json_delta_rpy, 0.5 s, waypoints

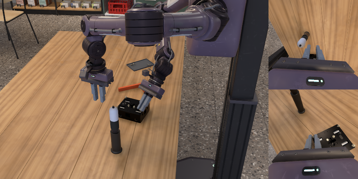R 321 70 76, 42 54 -73, 79 -61 0, 8. L 449 269 252, 0 0 -100, 96 -28 0, 20. Base. Camera 144 1197 896, 15 -83 -53, -99 -16 -3

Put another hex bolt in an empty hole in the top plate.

{"right": {"position": {"x": 2.2, "y": 4.1, "z": -8.6}, "rotation": {"roll": 0.0, "pitch": 0.0, "yaw": 0.1}, "grip": 0.00}, "left": {"position": {"x": -0.2, "y": -0.3, "z": 0.2}, "rotation": {"roll": 0.1, "pitch": 0.0, "yaw": 0.0}}}
